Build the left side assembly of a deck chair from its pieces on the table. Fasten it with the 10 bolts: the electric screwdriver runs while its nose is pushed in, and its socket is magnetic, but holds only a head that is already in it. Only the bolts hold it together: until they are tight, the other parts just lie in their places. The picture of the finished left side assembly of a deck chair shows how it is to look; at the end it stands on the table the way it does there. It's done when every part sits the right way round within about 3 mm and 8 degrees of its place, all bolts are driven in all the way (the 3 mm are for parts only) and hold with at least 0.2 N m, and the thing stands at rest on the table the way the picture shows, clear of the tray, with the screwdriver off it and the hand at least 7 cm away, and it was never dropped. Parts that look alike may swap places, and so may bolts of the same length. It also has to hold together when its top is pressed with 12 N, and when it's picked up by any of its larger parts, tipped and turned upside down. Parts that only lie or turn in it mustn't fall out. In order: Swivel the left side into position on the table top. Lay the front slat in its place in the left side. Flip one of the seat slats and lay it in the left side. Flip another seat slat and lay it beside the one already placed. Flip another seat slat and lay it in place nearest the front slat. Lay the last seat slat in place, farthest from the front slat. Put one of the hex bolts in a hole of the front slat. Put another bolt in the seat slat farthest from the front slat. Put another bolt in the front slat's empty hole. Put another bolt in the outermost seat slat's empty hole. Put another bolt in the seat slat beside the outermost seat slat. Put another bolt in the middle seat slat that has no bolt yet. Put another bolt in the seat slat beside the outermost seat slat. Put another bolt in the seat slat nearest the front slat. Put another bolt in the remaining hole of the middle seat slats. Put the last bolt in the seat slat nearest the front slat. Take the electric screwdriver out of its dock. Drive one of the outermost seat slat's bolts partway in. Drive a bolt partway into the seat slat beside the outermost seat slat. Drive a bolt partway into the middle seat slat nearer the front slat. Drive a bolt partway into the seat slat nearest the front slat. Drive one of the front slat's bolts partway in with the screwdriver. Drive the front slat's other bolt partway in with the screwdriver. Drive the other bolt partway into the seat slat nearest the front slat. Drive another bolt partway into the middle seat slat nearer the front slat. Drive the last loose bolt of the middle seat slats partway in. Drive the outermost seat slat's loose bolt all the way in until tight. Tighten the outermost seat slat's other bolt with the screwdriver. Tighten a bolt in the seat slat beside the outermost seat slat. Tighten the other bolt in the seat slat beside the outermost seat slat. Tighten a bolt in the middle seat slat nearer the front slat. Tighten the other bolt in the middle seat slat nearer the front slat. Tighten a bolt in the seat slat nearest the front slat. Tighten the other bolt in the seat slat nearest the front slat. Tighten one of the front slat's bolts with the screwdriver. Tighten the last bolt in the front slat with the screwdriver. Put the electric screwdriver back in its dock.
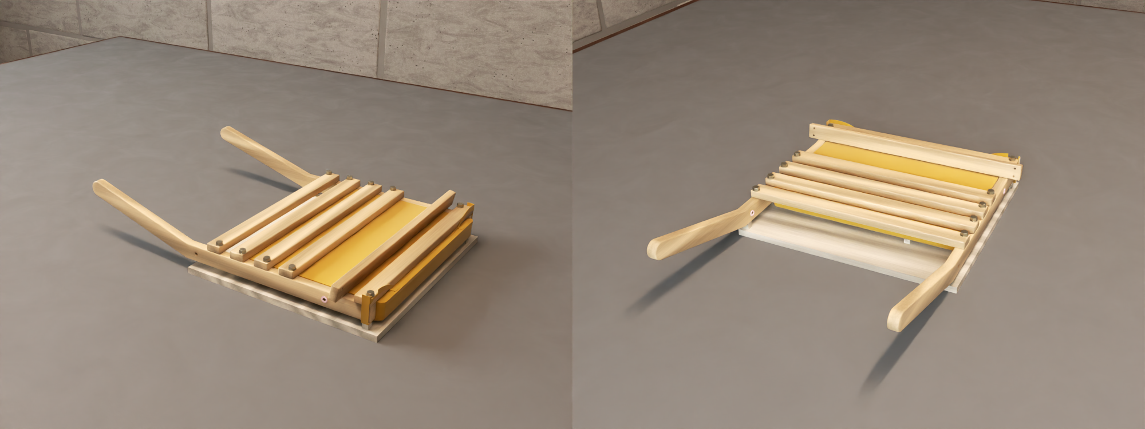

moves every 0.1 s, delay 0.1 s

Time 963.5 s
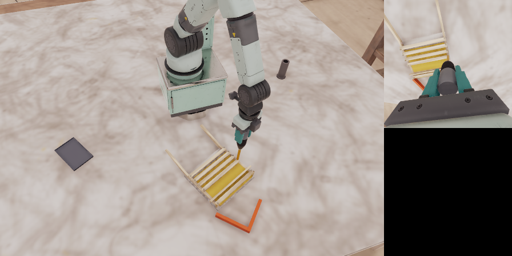C552 R546706398499600501575500566036e520581436

hold
R500500500
R500503500
R501507501
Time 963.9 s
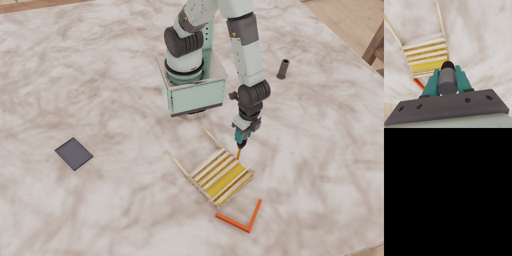C552 R546706398499600501575500566036e520581436

R501507501
R500504501
R499500500
R499496500
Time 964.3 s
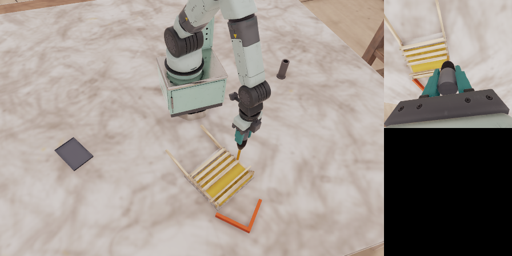C552 R546707398499600501575500566036e521581435

R499497500
hold
R500502501
R500506501
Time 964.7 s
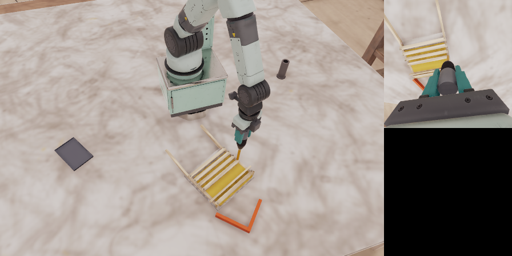C552 R546707398500600501575500566036e520581436

R500506501
hold
R500500500
R500496500
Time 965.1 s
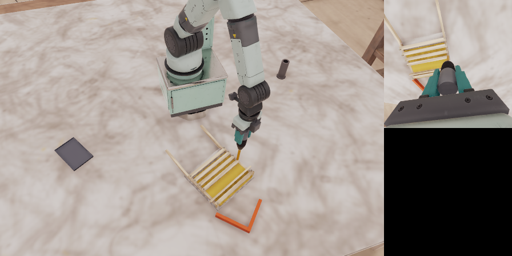C552 R546707398499600501575500566036e521581435

R500497500
hold
hold
R500499500
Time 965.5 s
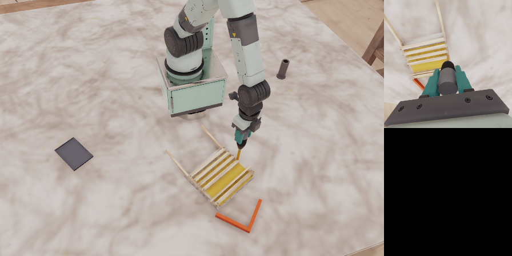C552 R546707398499600501575500566036e520581436

hold
hold
hold
hold
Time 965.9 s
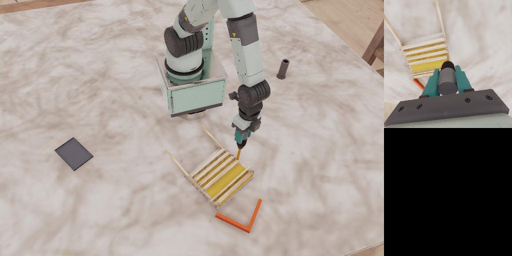C552 R546706398499600501575500566036e520581436

hold
hold
hold
hold
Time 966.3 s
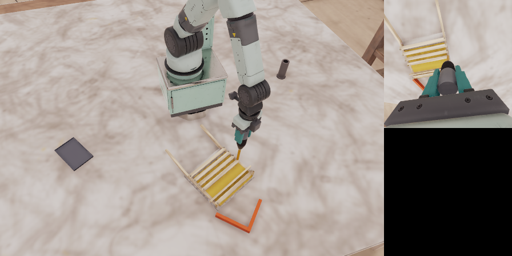C552 R546706398499600501575500566036e520581436

hold
hold
hold
hold
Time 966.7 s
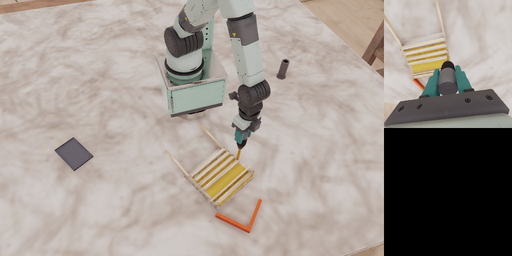C552 R546706398499600501575500566036e520581436

hold
hold
hold
hold
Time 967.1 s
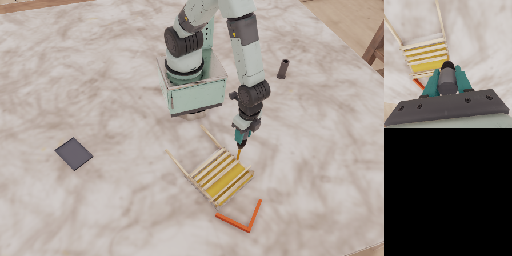C552 R546706398499600501575500566036e520581436

hold
hold
hold
hold
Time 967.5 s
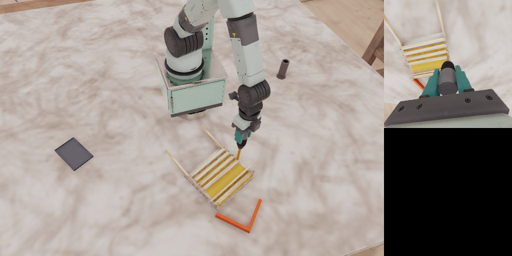C552 R546706398499600501575500566036e520581436

hold
hold
hold
R500499500
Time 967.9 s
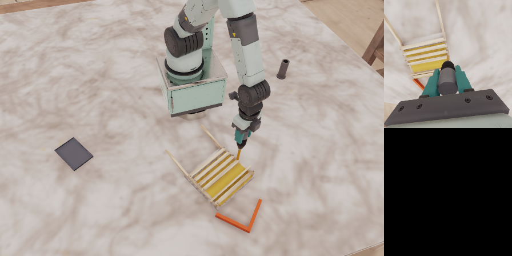C552 R546706398499600501575500566036e520581436

R500498499
R502497497502500502500
R506497493505500505500
R509499490508500507500
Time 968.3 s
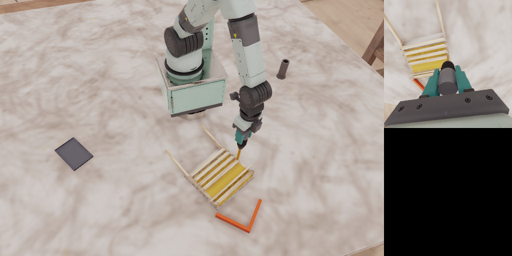C552 R547706397497600504575500566036e521581435

R509500489508500507500
R509500490507500507500
R508501490507500506500
R508502491507500506500
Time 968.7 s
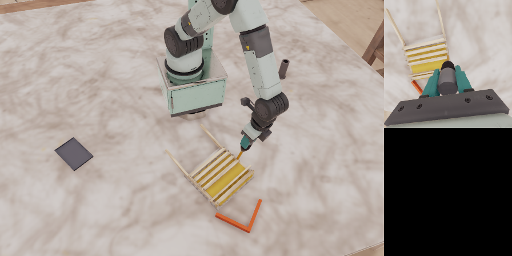C552 R551707392486597518575499566036e528590427

R508502491506500507500
R508503492506499507500
R508503491507500506500
R507502493505500505500
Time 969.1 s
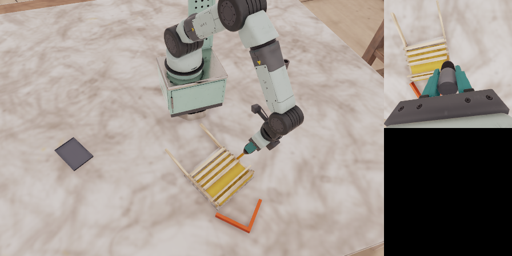C552 R554708388476593528575500566036e534599421

R504501497
R501498499
R500491499499500498500
R500486498496500496500
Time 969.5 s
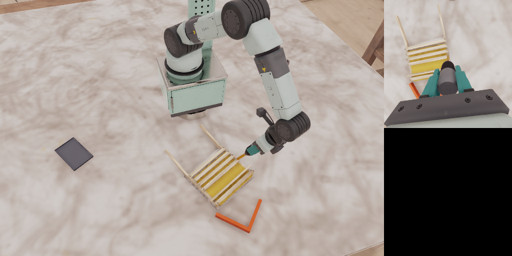C552 R555708387474592529575500566036e535600420

R501485498492500493500
R503486496489500490500
R506491494488500489500
R507495492488500489500
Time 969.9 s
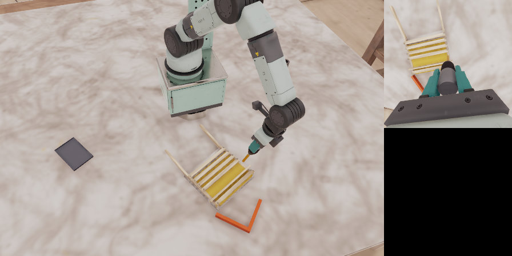C552 R557702385488598514575500566036e529590427

R507499492489500490500
R506500494491500492500
R503499497495500496500
hold
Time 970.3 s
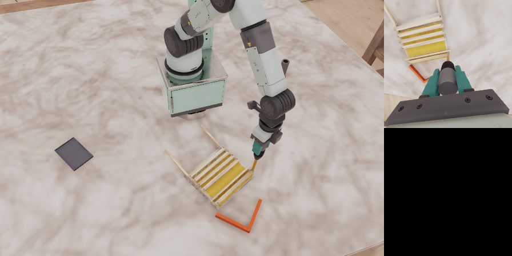C552 R559702383499600501575500567036e526587430

R500499500
hold
hold
hold
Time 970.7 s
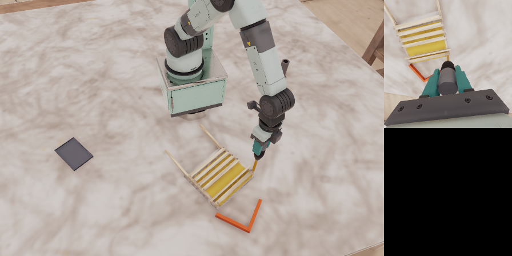C552 R559702383499600501575500567036e526586430

hold
hold
hold
hold
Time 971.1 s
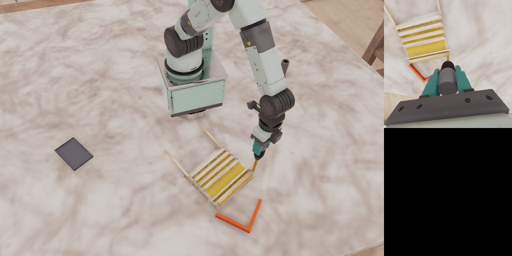C552 R559702383499600501575500567036e526586430

hold
hold
hold
hold
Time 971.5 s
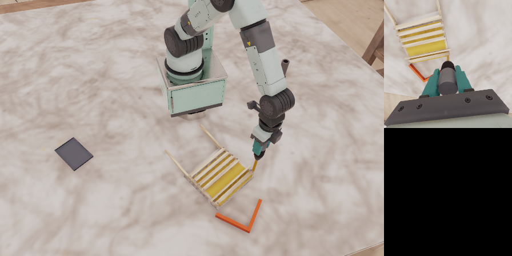C552 R559702383499600501575500567036e526586430

hold
hold
hold
hold
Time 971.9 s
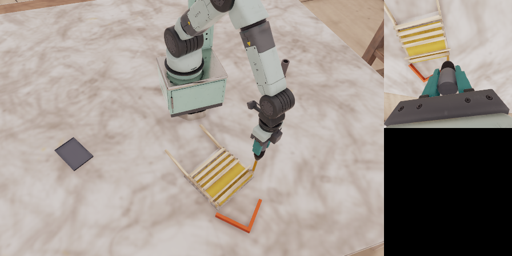C552 R559702383499600501575500567036e526586430

hold
hold
hold
hold
